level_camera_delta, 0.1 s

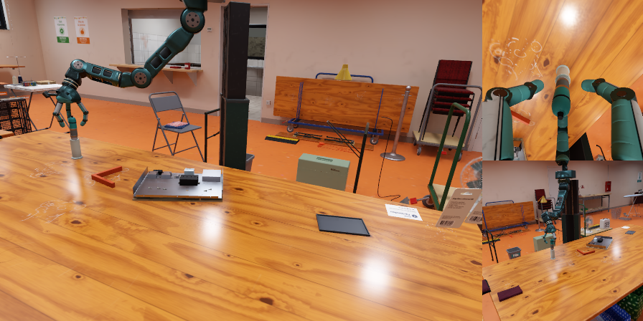R -745 326 1323, -2 100 0, 41 1 91, 70, tips 0 -43 151, 37 22 151, -38 22 151. Base. Camera 494, 2 34 94, 100 -5 0

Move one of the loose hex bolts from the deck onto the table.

R501453500500500499499t500500500i500500500m500500501 B500500500
